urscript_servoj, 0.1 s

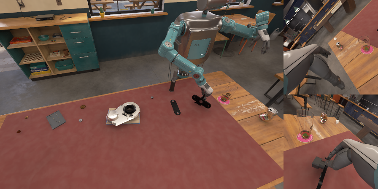R joints 89 44 -104 87 89 -35 21, 552 -167 118, -20 20 -96, 89 45 -9, 0, tips 15 37 123, 16 58 124, 7 45 63. L joints 64 60 -21 133 69 -110 50, 422 294 371, 0 0 -100, -100 0 0, 96, tips 15 12 123, 21 -106 124, 4 -106 125. Torso joints 311. Base. Camera 1108 -850 850, -67 20 -71, 28 96 1
servoj([1.5518, 0.7595, -1.8236, 1.5123, 1.5509, -0.6031, 0.3646]) # right
rq_move(255) # right
set_thumb([0.015, 0.037, 0.123]) # right
set_index([0.016, 0.058, 0.124]) # right
set_middle([0.007, 0.045, 0.063]) # right
servoj([1.1111, 1.0408, -0.3714, 2.3153, 1.2039, -1.9147, 0.8691]) # left
rq_move(0) # left
set_thumb([0.015, 0.012, 0.123]) # left
set_index([0.021, -0.106, 0.124]) # left
set_middle([0.004, -0.106, 0.125]) # left
set_torso([0.311])
set_base([0.000, 0.000, 0.0000])

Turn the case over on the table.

servoj([1.4882, 0.7560, -1.7228, 1.4123, 1.8069, -0.6928, -0.0491]) # right
set_thumb([0.017, 0.053, 0.117]) # right
set_index([0.019, 0.041, 0.117]) # right
servoj([1.1095, 1.0420, -0.3702, 2.3167, 1.2046, -1.9141, 0.8695]) # left
set_base([0.000, 0.000, -0.0002])
